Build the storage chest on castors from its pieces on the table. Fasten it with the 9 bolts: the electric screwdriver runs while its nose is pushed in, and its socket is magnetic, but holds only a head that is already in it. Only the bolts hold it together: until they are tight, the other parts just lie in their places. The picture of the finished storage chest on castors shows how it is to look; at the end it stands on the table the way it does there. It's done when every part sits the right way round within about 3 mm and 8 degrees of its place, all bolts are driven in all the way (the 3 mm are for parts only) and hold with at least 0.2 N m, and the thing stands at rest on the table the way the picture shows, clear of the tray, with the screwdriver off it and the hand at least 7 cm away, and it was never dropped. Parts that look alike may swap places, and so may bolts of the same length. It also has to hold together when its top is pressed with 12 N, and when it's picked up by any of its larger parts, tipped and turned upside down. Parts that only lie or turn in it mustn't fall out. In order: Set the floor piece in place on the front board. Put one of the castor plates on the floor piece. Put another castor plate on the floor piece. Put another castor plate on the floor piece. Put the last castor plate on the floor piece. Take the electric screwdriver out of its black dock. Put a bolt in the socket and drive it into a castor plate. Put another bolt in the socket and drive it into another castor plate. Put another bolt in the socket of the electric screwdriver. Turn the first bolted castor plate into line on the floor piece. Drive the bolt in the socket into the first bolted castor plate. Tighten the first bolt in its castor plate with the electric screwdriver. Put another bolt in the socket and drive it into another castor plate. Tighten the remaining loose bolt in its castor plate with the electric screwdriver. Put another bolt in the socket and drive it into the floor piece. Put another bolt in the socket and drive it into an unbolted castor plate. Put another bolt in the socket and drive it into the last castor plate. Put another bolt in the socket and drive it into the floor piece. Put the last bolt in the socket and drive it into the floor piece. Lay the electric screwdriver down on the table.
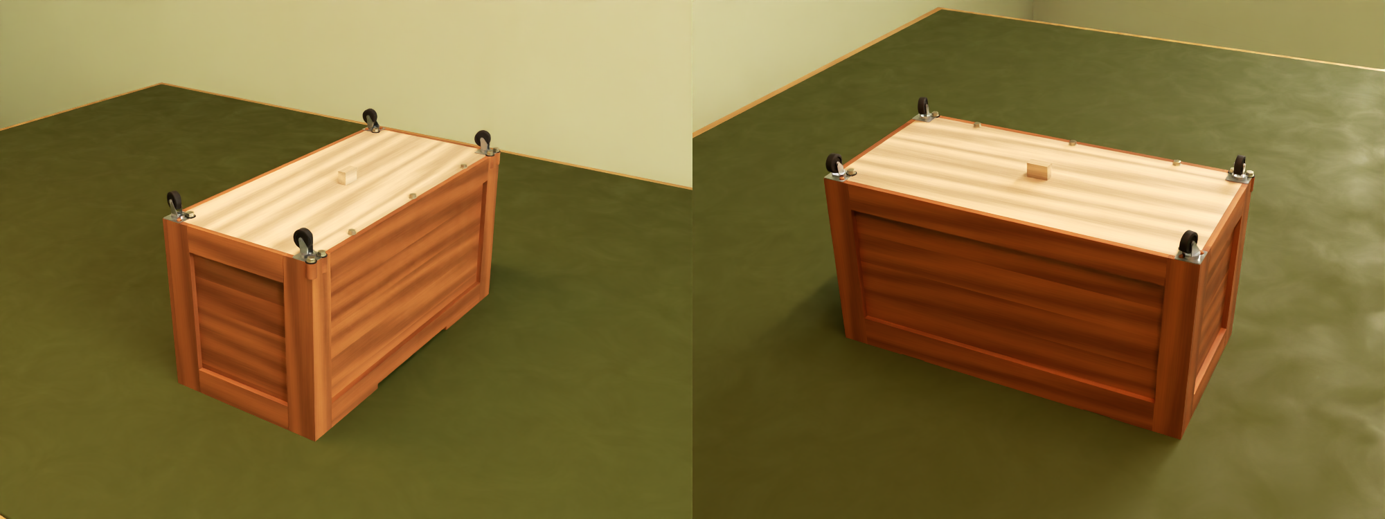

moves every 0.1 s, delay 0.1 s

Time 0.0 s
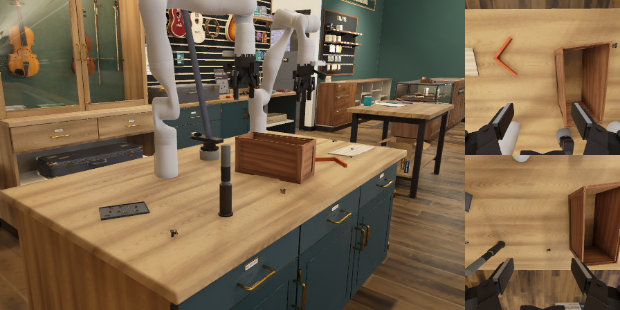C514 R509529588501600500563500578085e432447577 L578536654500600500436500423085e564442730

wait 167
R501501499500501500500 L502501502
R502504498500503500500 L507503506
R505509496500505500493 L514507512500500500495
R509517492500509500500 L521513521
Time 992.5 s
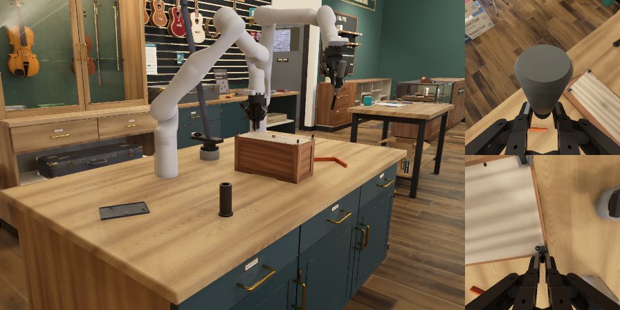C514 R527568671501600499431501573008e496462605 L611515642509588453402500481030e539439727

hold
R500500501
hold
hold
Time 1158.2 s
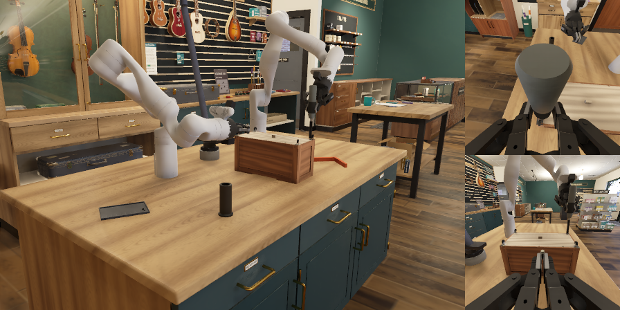C514 R511554584557511582582499443003e407495532 L581540625459564435415499553030e551449703

L499503500
L499502500
hold
L500502500
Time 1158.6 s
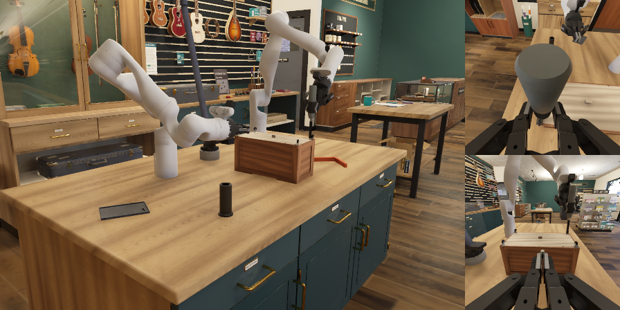C514 R511554584557511582582499443003e407495532 L581540625459564435415499553030e551449703

hold
hold
hold
hold
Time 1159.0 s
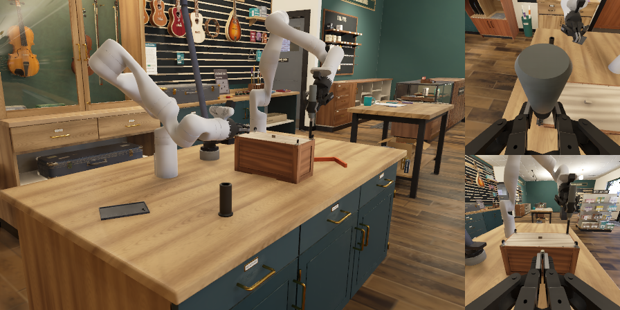C514 R511554584557511582582499443003e407495532 L581540625459564435415499553030e551449703

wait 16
L499501501
L500499501
L500499501
hold
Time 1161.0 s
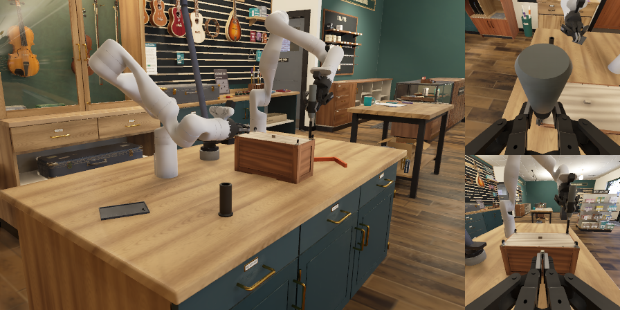C514 R511554584557511582582499443003e407495532 L581540625459564436415499553030e551449703

L500500500
hold
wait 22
L500501500
L500501499
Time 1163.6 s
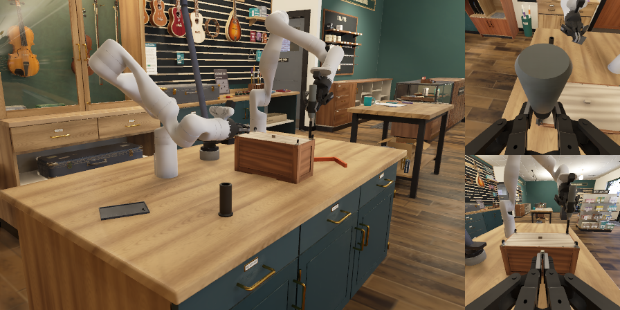C514 R511554584557511582582499443003e407495532 L581540625459564436415499553030e551449703

L501501499
L501501499e499502495
L502501499
hold
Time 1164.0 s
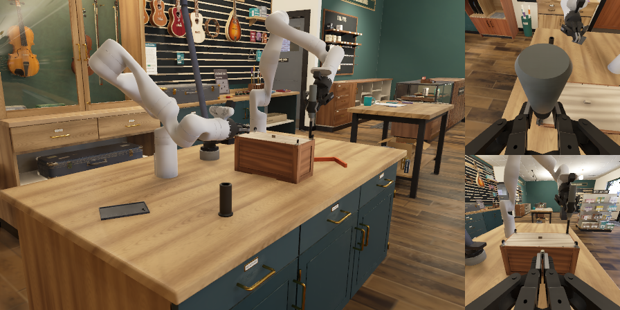C514 R511554584557511582582499443003e407495532 L582540625458564436415499553030e551449702

hold
hold
hold
hold
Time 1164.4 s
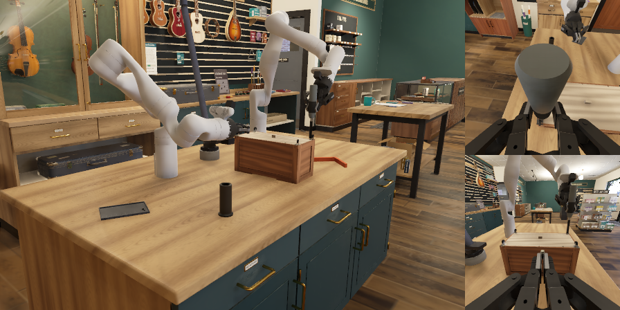C514 R511554584557511582582499443003e407495532 L582540625458564436415499553030e551450702

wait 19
L500501500
hold
L499501501
hold
L499501502
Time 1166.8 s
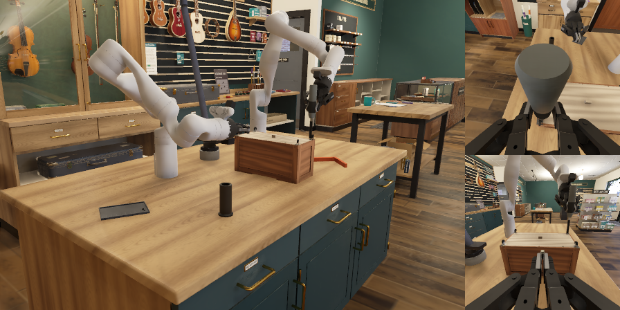C514 R511554584557511582582499443003e407495532 L581540625459564435415499553030e550449702

hold
hold
hold
hold
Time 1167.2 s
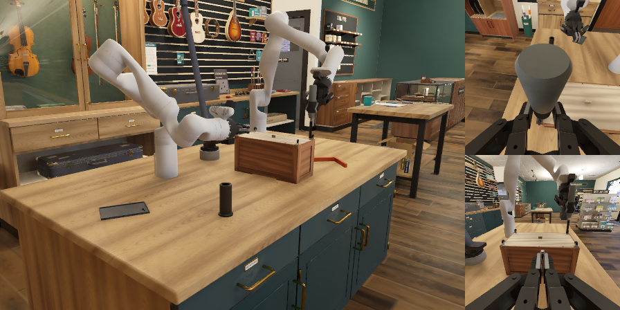C514 R511554584557511582582499443003e407495532 L581540625459564435415499553030e550449703

hold
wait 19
L500501500
L499503499
hold
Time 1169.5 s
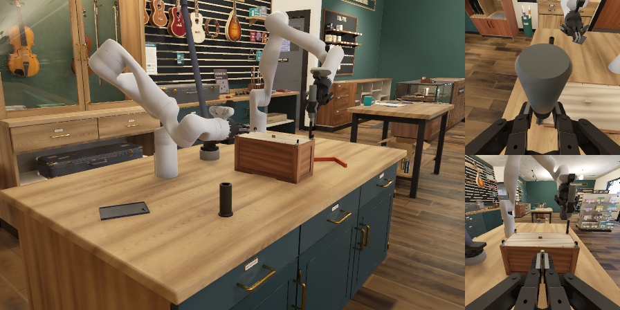C514 R511554584557511582582499443003e407495532 L581540625459564435415499553030e550449702

L499503499
L499503500
hold
hold
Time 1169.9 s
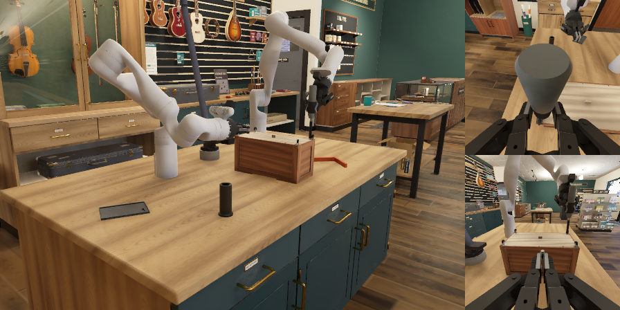C514 R511554584557511582582499443003e407495532 L581541625459564435415499553030e550449702

hold
hold
hold
hold
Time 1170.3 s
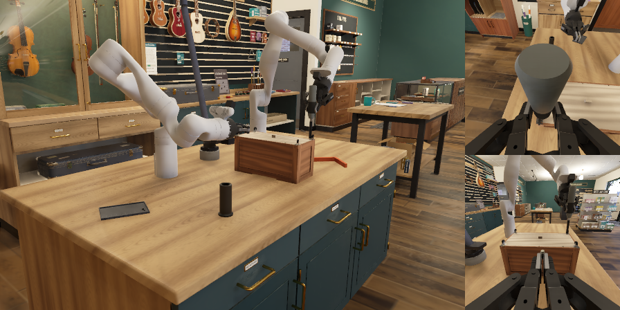C514 R511554584557511582582499443003e407495532 L581540625459564435415499553030e550449702

hold
L499503500
L498504500
L499504500
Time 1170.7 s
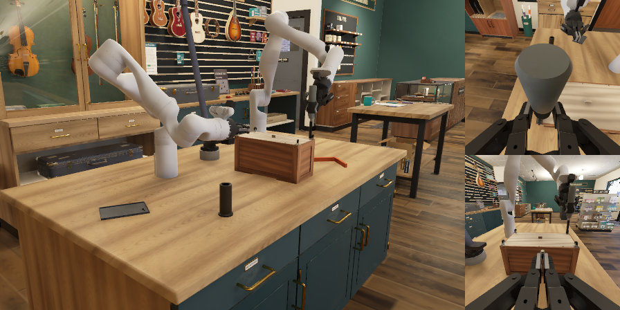C514 R511554584557511582582499443003e407495532 L581541625459564435415500553030e550449703

hold
hold
hold
hold
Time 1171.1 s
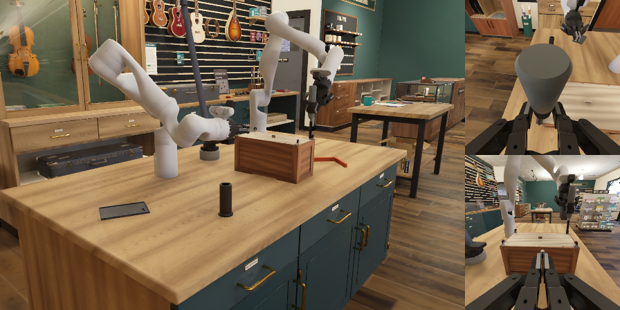C514 R511554584557511582582499443003e407495532 L581541625459564435415499553030e550449702

L499504500
hold
L500504500
hold
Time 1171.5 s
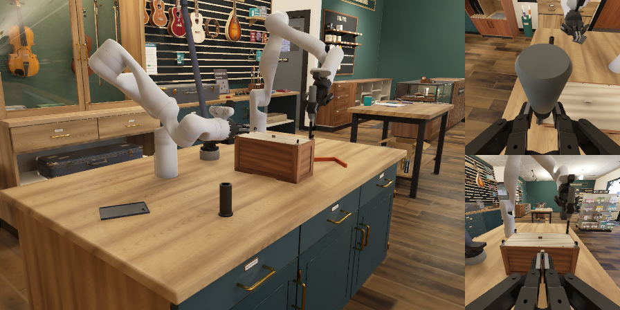C514 R511554584557511582582499443003e407495532 L581541625459564435415499553030e550449702

hold
L499504499
hold
hold
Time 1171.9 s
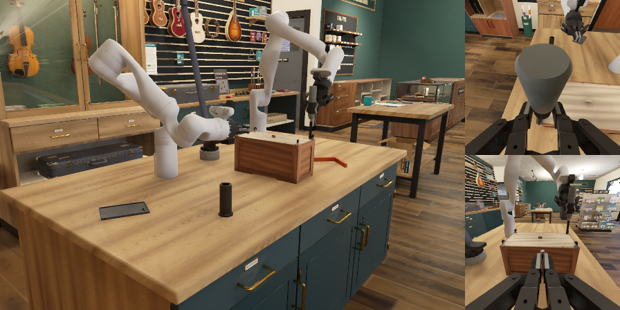C514 R511554584557511582582499443003e407495532 L581541625459564436415499553030e551449702

hold
hold
hold
L499503500
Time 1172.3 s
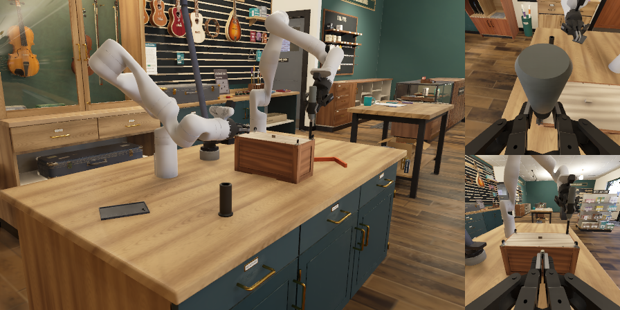C514 R511554584557511582582499443003e407495532 L581541625459564436415499553030e551449702

L499502500
L499501500
L499500500
hold
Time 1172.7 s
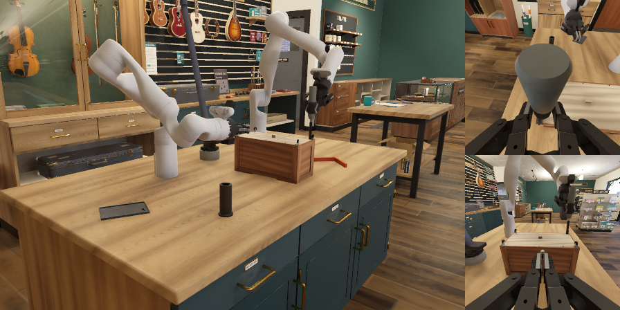C514 R511554584557511582582499443003e407495532 L581541625459564435415499553030e550449702

hold
hold
hold
hold
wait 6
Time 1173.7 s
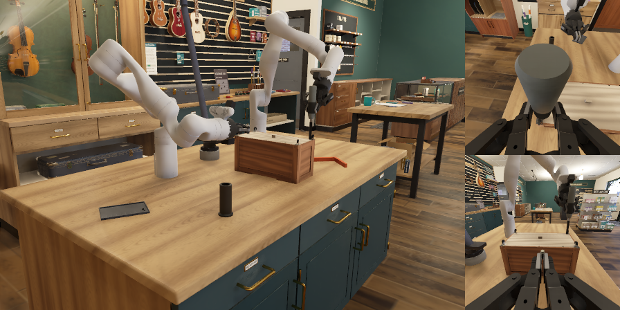C514 R511554584557511582582499443003e407495532 L581541625459564435415499553030e550449702

hold
hold
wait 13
L499503500
hold
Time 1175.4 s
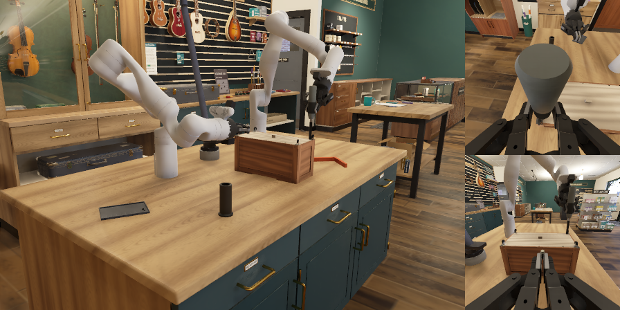C514 R511554584557511582582499443003e407495532 L581541625459564435415499553030e550449702

hold
hold
L499503500
hold
hold
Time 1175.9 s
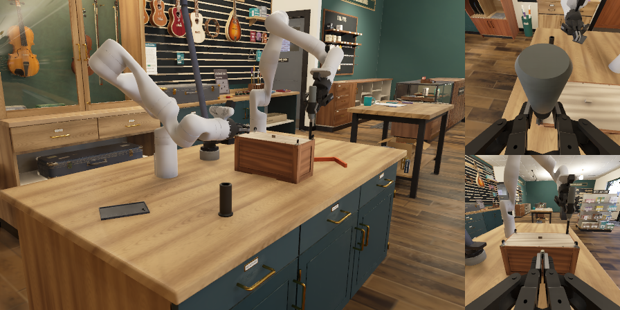C514 R511554584557511582582499443003e407495532 L581541625459564435415500553030e550449702

hold
L499504500
hold
hold
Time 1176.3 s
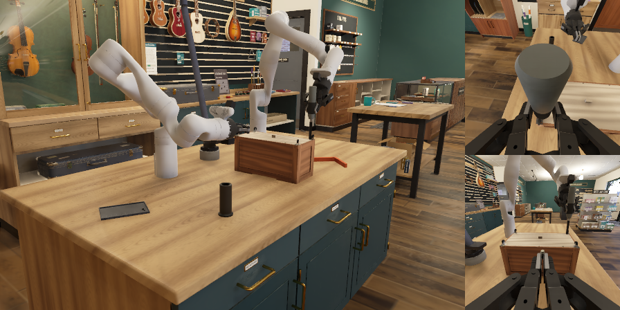C514 R511554584557511582582499443003e407495532 L581541625459564435415500553030e550449702

hold
hold
L499504500
hold
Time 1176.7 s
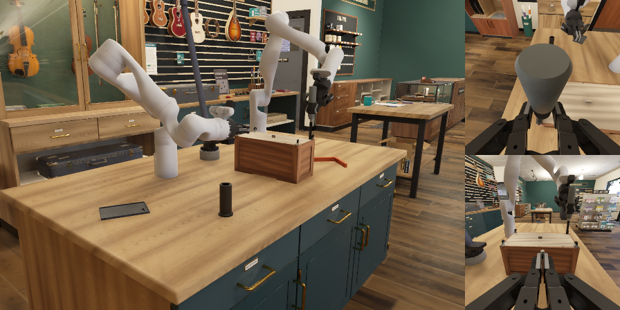C514 R511554584557511582582499443003e407495532 L581541625459564435415499553030e551449702

hold
hold
hold
L498504499
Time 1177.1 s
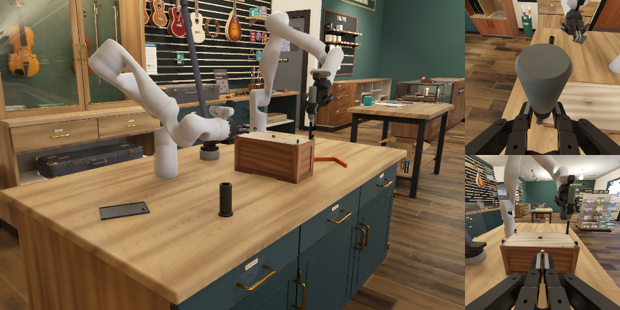C514 R511554584557511582582499443003e407495532 L581541625459564435415499553030e551449702

hold
hold
L499503500
hold
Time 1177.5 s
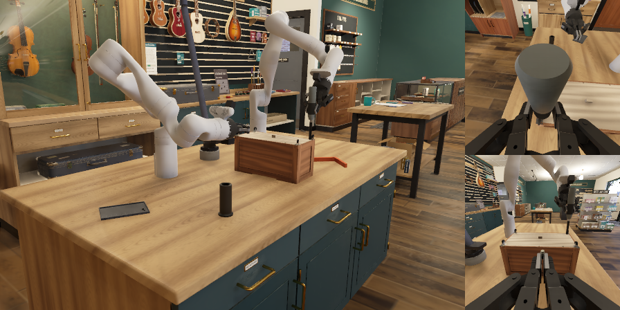C514 R511554584557511582582499443003e407495532 L581542625459565435415500553030e550449702

L500504499
hold
L499504500
L499503500500500500500
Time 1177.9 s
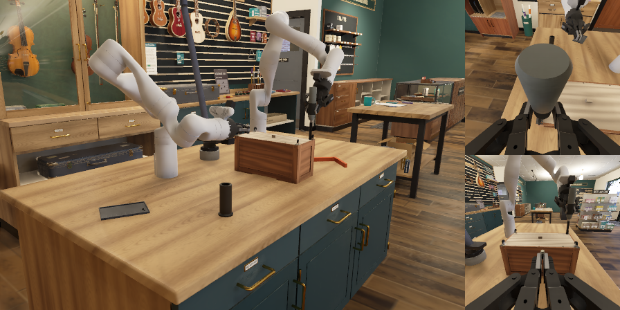C514 R511554584557511582582499443003e407495532 L581542625459564435415499552030e551449702

hold
L498504500
hold
hold
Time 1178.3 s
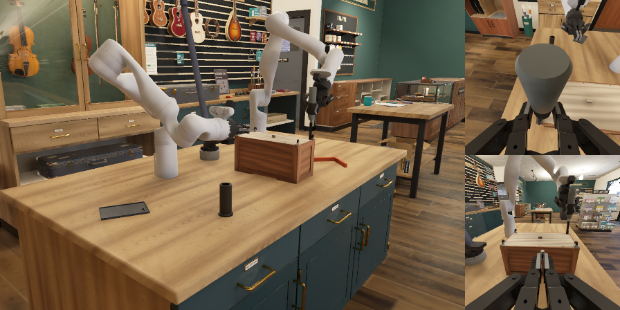C514 R511554584557511582582499443003e407495532 L581542625459564435415500553030e551449702

hold
hold
hold
hold
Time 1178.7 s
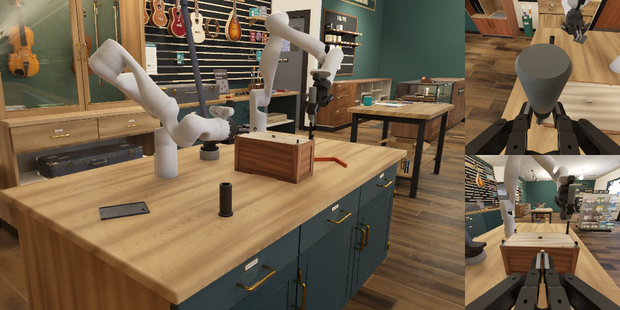C514 R511554584557511582582499443003e407495532 L581542625459564435415500553030e550449702

L499502499
L499501499
L499500499
L499500500
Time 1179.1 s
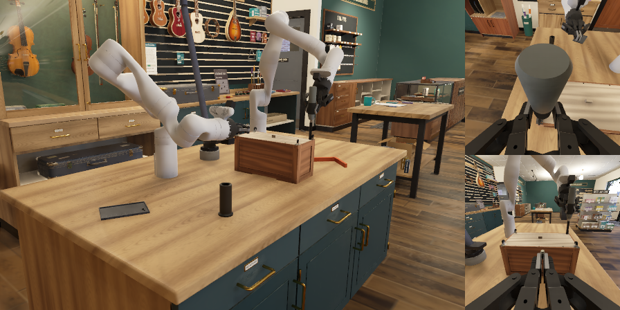C514 R511554584557511582582499443003e407495532 L581541625459564435415499553030e550449702

hold
hold
hold
hold
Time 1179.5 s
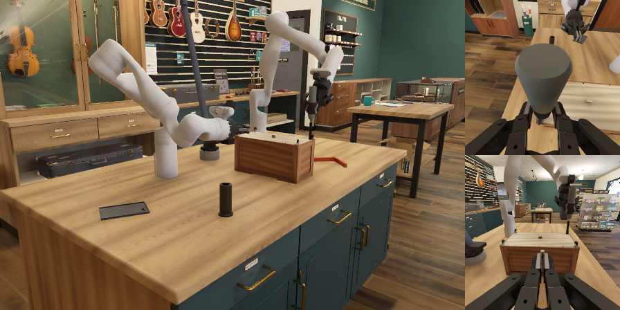C514 R511554584557511582582499443003e407495532 L581541625459564435415499553030e550449702

hold
hold
hold
hold
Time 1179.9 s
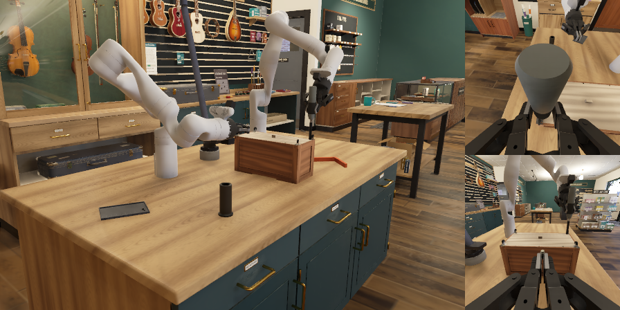C514 R511554584557511582582499443003e407495532 L581541625459564435415499553030e550449702

hold
hold
hold
hold
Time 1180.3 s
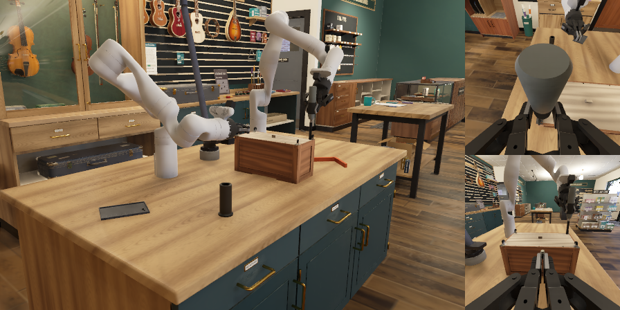C514 R511554584557511582582499443003e407495532 L581541625459564435415499553030e550449702

hold
hold
hold
hold
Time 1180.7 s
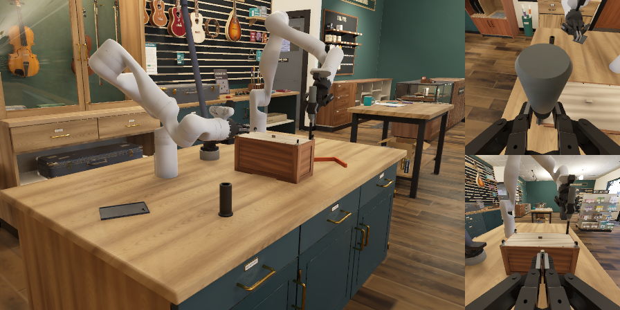C514 R511554584557511582582499443003e407495532 L581541625459564435415499553030e550449702

hold
hold
hold
hold
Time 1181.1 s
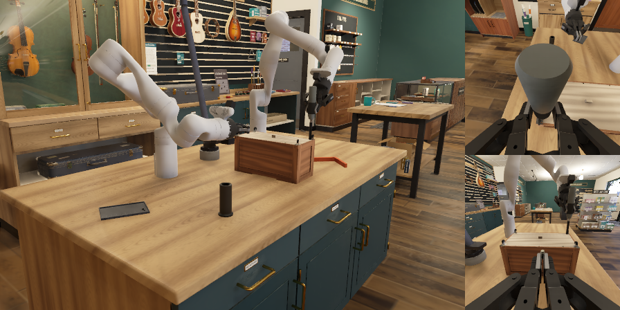C514 R511554584557511582582499443003e407495532 L581541625459564435415499553030e550449702

hold
hold
L499501500500500500500
L496500501499500497500
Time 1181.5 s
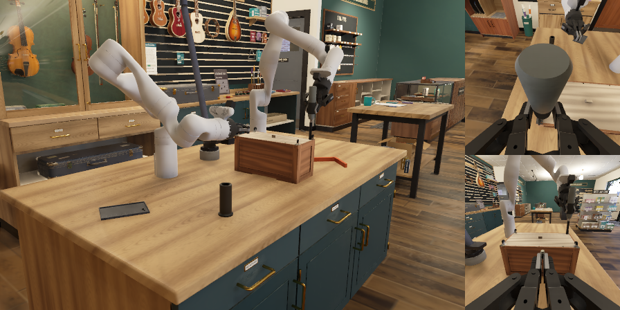C514 R511554584557511582582499443003e407495532 L581541625459564435415499553030e550449702

L492499502498500493500
L487500504497500488500
L484501505496500486500
L483502505495500485500
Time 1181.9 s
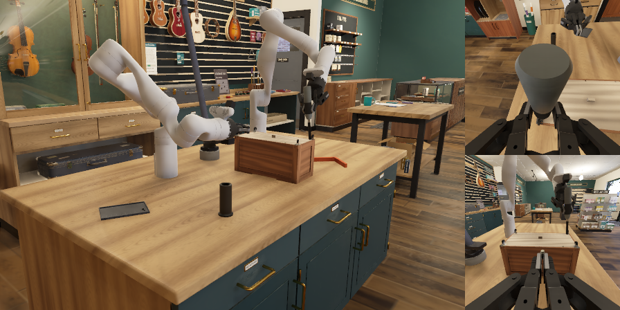C514 R511554584557511582582499443003e407495532 L576541627470567432416515552030e542444712

L482503505495501485500
L483503505496501486500
L486501505497501488500
L491494504498501493500
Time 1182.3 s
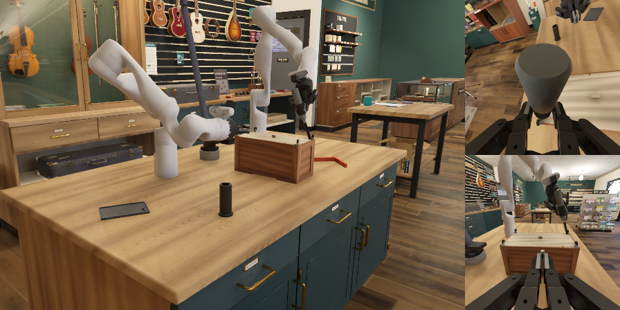C514 R511554584557511582582499443003e407495532 L569543629484567428422536551030e536439727

L497485501
L499474498e495496519
L495467496500500501500
L484467489501500504500
